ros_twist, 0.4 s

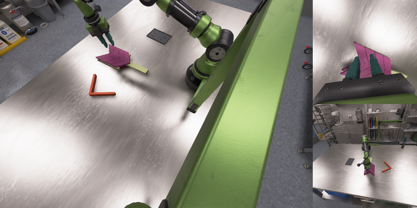R 547 97 828, -14 -12 -98, -75 -63 18, 31. Camera 11 450 1282, 21 -34 -92, -85 -52 0

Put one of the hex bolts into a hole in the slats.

twist: {linear: {x: -0.043, y: -0.131, z: 0.165}, angular: {x: 0.03, y: -0.07, z: -0.96}}
gripper: {position: 0.023}
